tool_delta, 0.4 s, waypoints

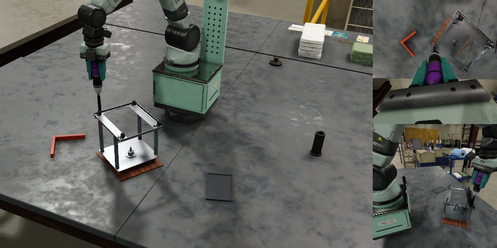R -297 684 1414, 1 100 0, 98 -1 -19, 33. Camera 1026, 2 53 85, 100 -4 0

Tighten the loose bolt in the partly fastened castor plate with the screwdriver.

R500499500501500500467
